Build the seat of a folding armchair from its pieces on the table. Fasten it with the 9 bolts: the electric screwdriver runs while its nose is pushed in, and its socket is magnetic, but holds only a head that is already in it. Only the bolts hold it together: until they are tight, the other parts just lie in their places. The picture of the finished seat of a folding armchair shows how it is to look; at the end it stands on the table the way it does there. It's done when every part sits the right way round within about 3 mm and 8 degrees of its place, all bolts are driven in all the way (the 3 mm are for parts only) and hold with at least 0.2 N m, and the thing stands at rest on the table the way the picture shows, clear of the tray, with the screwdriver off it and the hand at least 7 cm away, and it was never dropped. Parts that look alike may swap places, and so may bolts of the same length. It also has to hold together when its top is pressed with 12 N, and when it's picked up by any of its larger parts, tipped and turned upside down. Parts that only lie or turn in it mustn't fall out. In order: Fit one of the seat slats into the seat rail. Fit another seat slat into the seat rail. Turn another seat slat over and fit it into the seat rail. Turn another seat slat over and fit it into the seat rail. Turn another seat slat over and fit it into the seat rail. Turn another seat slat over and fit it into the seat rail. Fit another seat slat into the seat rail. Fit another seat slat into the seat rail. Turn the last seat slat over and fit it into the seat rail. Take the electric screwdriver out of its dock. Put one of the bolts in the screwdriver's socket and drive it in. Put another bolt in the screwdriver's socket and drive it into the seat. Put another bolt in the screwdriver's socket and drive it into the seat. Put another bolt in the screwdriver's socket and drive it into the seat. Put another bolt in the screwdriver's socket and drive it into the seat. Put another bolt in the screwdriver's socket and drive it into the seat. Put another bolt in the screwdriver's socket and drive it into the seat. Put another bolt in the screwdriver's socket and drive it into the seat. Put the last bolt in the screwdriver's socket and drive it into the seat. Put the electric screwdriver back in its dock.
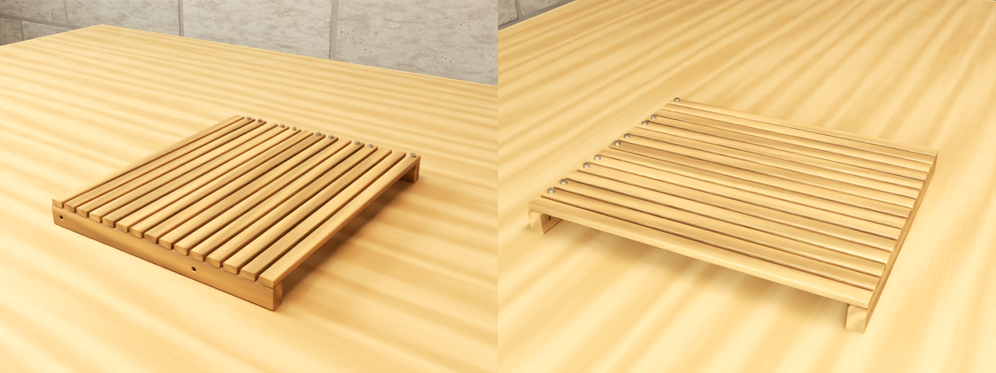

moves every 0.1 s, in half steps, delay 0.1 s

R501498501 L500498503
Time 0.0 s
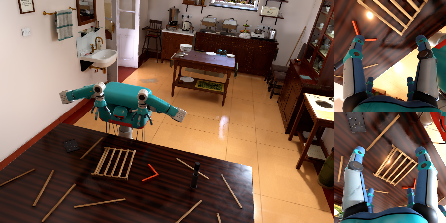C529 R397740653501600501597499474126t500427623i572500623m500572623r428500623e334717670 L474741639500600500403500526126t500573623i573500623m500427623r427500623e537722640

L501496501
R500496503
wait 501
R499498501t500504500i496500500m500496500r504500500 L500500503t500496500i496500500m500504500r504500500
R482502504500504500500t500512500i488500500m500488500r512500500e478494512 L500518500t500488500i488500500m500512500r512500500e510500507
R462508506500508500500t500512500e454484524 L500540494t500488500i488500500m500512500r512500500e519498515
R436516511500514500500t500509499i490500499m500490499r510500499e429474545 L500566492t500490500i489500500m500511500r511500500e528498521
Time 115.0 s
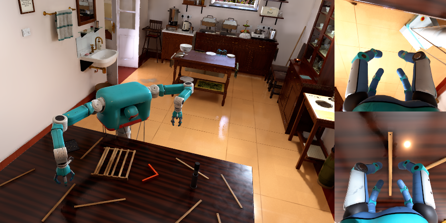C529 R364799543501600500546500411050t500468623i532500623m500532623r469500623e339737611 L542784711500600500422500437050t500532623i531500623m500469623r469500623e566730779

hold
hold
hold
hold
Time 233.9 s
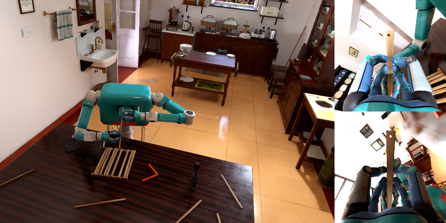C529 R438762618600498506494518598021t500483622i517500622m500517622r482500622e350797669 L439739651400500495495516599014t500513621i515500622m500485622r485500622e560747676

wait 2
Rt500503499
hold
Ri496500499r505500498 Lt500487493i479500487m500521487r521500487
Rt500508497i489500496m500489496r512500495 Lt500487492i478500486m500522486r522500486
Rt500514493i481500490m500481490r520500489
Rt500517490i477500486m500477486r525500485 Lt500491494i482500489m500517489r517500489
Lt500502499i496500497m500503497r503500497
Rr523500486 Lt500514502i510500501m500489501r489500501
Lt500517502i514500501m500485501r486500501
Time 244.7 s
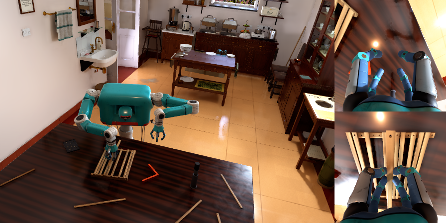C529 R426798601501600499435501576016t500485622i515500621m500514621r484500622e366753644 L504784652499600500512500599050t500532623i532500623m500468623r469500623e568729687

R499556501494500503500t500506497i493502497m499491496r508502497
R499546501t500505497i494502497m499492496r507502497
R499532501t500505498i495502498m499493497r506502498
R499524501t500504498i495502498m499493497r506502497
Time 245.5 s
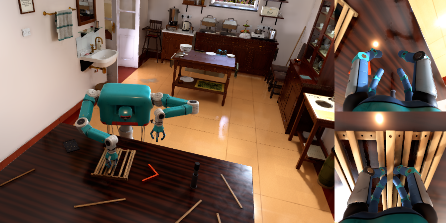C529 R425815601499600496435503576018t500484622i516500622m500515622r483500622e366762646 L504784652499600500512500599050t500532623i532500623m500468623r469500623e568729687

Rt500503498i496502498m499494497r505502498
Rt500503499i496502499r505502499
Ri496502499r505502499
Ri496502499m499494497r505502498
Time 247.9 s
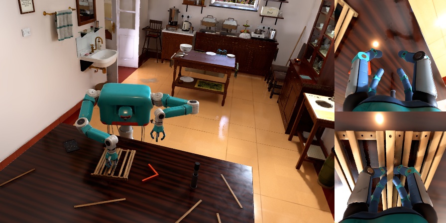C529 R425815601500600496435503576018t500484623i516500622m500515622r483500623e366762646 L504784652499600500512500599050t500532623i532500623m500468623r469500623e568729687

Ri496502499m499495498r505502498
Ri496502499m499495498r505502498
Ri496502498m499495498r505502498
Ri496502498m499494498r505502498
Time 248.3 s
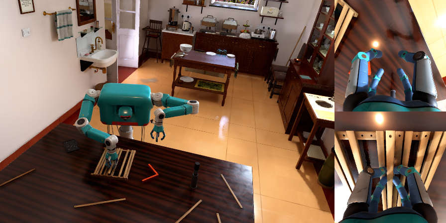C529 R425815601500600496435503576019t500484623i516500622m500516622r483500623e366762646 L504784652499600500512500599050t500532623i532500623m500468623r469500623e568729687

Ri496502498m499494498r505502498
Ri496502499m499495498r505502498
Ri496502498m499495497r505502498
Ri496502498m499495497r505502498
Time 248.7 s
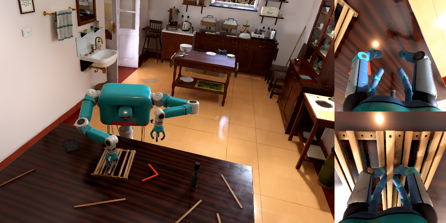C529 R425815601500600496435503576018t500484623i516500622m500515622r483500623e366762646 L504784652499600500512500599050t500532623i532500623m500468623r469500623e568729687

Ri496502498m499495497r505502498
Ri496502499m499495498r505502498
Ri496502499m499495498r505502498
Ri496502498m499495498r505502498
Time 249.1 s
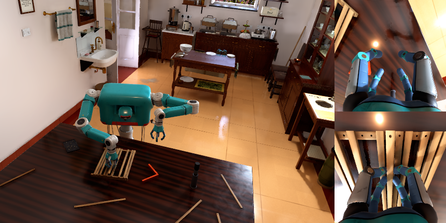C529 R425815601500600496435503576019t500484623i516500622m500515622r483500623e366762646 L504784652499600500512500599050t500532623i532500623m500468623r469500623e568729687

Ri496502498m499495498r505502498
R500498500i496502498m499495498r505502498
Ri496502499m499495498r505502498
R500498500i496502499m499495498r505502498
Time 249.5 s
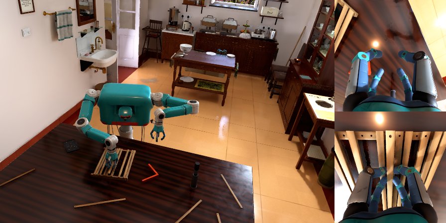C529 R425815601500600496435503576019t500484623i516500622m500516622r483500623e366762646 L504784652499600500512500599050t500532623i532500623m500468623r469500623e568729687

Ri496502499m499495498r505502498
R500498503i496502498m499495498r505502498
R501498504i496502498m499495498r505502498
R500498506i496502498m499495498r505502498
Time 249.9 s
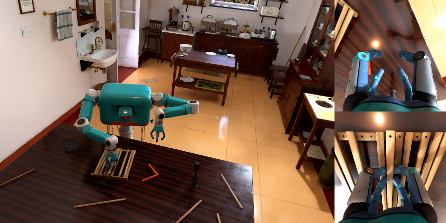C529 R425815601500600496435503576019t500484623i516500622m500516622r483500623e367762646 L504784652499600500512500599050t500532623i532500623m500468623r469500623e568729687

Ri496502498m499495498r505502498
R497498503i496502498m499495498r505502498
Ri496502498m499495498r505502498
R499498499i496502498m499495498r505502498
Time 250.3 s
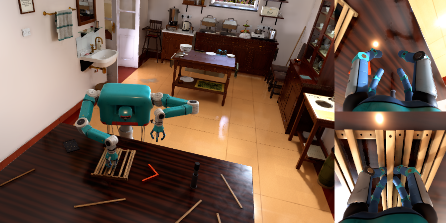C529 R425816601500600496435503576019t500484623i516500622m500515622r483500623e366762646 L504784652499600500512500599050t500532623i532500623m500468623r469500623e568729687

R500496497i496502498m499495498r505502498
R503496497i496502499m499495498r505502498
R506496500i496502499m499495498r505502498
Ri496502499m499495498r505502498
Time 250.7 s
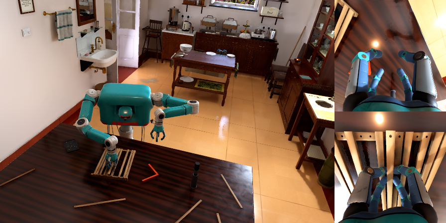C529 R425816601500600496435503576019t500484623i516500622m500516622r483500623e367762646 L504784652499600500512500599050t500532623i532500623m500468623r469500623e568729687

R503496503i496502498m499495498r505502498
R501496504i496502498m499495498r505502498
Ri496502498m499495498r505502498
Ri496502498m499495498r505502498
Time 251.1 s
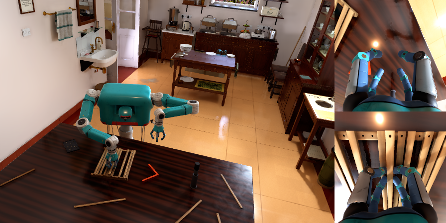C529 R426816601500600496435503576019t500484623i516500622m500516622r483500623e367762646 L504784652499600500512500599050t500532623i532500623m500468623r469500623e568729687

Ri496502498m499495498r505502498
Ri496502498m499495498r505502498
Ri496502498m499495498r505502498
Ri496502499m499495498r505502498
Ri496502499m499495498r505502498
Ri496502498m499495498r505502498
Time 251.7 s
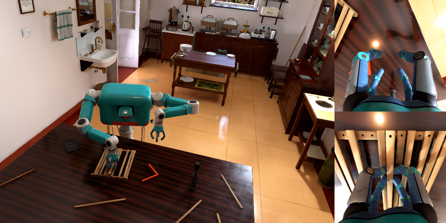C529 R426816601500600496435503576019t500484623i516500622m500516622r483500623e367762646 L504784652499600500512500599050t500532623i532500623m500468623r469500623e568729687

Ri496502498m499495498r505502498
Ri496502498m499495498r505502498
Ri496502498m499495498r505502498
Ri496502498m499495498r505502498
Ri496502499m499495498r505502498
Ri496502499m499495498r505502498
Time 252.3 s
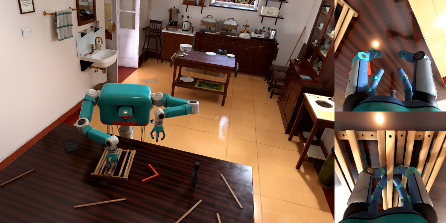C529 R426816601500600496435503576019t500484623i516500622m500516622r483500623e367762646 L504784652499600500512500599050t500532623i532500623m500468623r469500623e568729687

Ri496502498m499495498r505502497
Ri496502498m499495498r505502498
Ri496502498m499495498r505502498
Ri496502498m499495498r505502498
Ri496502498m499495498r505502498
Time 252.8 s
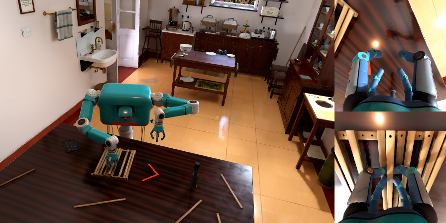C529 R426816601500600496435503576019t500484623i516500622m500516622r483500623e367762646 L504784652499600500512500599050t500532623i532500623m500468623r469500623e568729687

Ri496502498m499495498r505502498
Ri496502498m499495498r505502498
Ri496502499m499495498r505502498
Ri496502499m499495498r505502498
Ri496502498m499495498r505502498
Ri496502498m499495498r505502498
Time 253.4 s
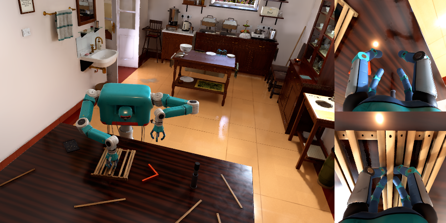C529 R426816601500600496435503576019t500484623i516500622m500516622r483500623e367762646 L504784652499600500512500599050t500532623i532500623m500468623r469500623e568729687

Ri496502498m499495498r505502498
Ri496502498m499495498r505502498
Ri496502498m499495498r505502498
Ri496502498m499495498r505502498
Ri496502499m499495498r505502498
Ri496502499m499495498r505502498
Ri496502498m499495498r505502498
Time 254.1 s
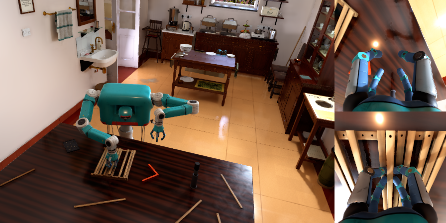C529 R426816601500600496435503576019t500484623i516500622m500516622r483500623e367762646 L504784652499600500512500599050t500532623i532500623m500468623r469500623e568729687

Ri496502498m499495498r505502498
Ri496502498m499495498r505502498
Ri496502498m499495498r505502498
Ri496502498m499495498r505502498
Ri496502498m499495498r505502498
Ri496502499m499495498r505502498
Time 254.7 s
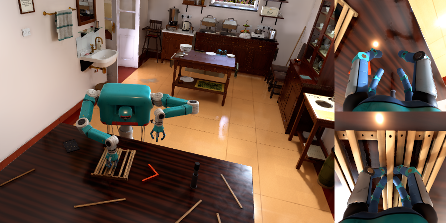C529 R426816601500600496435503576019t500484623i516500622m500516622r483500623e367762646 L504784652499600500512500599050t500532623i532500623m500468623r469500623e568729687

Ri496502499m499495498r505502498
R499494501499500501500i496502498m499495498r505502498
R497492500496500501500i496502498m499495498r505502498
R499492501i496502498m499495498r505502498
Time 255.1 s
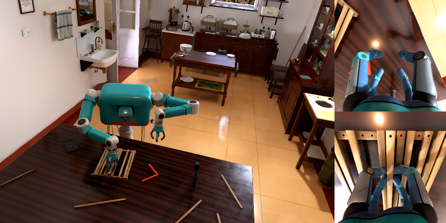C529 R426816601499600495435503576019t500484623i516500622m500516622r483500623e367762646 L504784652499600500512500599050t500532623i532500623m500468623r469500623e568729687

Ri496502498m499495498r505502498
R500496503i496502498m499495498r505502498
Ri496502498m499495498r505502498
Ri496502498m499495498r505502498
Ri496502499m499496498r505502498
Rt500504498i496502499m499496498r505502498
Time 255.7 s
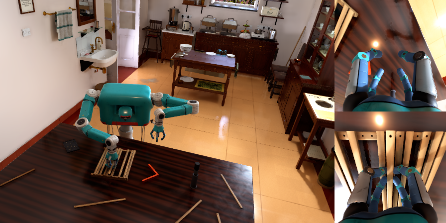C529 R425815601499600494435504576019t500484623i516500622m500516622r483500623e367762646 L504784652499600500512500599050t500532623i532500623m500468623r469500623e568729687

Ri496502498m499496498r505502498
Ri496502498m499495498r505502498
Ri496502498m499495498r505502498
Ri496502498m499495498r505502498
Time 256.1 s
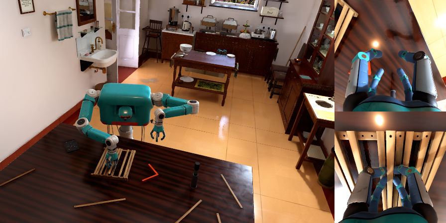C529 R425815601499600494435504576019t500484623i516500622m500516622r483500623e367762646 L504784652499600500512500599050t500532623i532500623m500468623r469500623e568729687

Ri496502498m499496498r505502498
Ri496502498m499496498r505502498
Ri496502499m499496499r505502499
Ri496502499m499496499r505502499
Ri496502498m499495498r505502498
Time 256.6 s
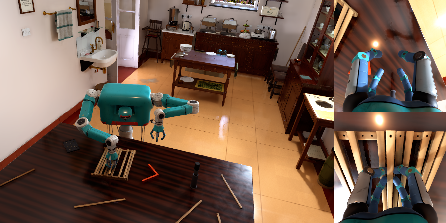C529 R425815601499600494435504576019t500484623i516500622m500516622r483500623e367762646 L504784652499600500512500599050t500532623i532500623m500468623r469500623e568729687

Ri496502498m499495498r505502497
Ri496502498m499495498r505502497
Ri496502498m499495498r504502498
Ri496502498m499495498r504502498
